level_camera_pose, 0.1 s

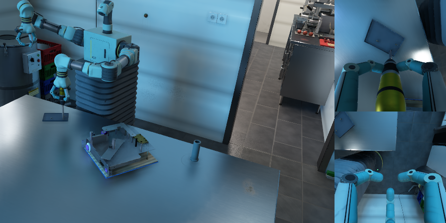R -820 677 2048, 1 100 0, -65 0 76, 36, tips 0 -26 133, 23 13 133, -22 13 133. L -525 881 1744, -3 100 2, 34 -1 94, 28, tips 0 23 132, 17 -13 132, -22 -7 131. Base. Camera 1025, 5 46 89, 99 -11 0
R295669762501600500435500576036t500500500i500500500m500500500 L369720686497600502534499594028t500500500i500500500m500500500 B500500500

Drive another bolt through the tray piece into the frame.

Ri501500500 L369720686497600502532499595013t500486493i478516478m521510484
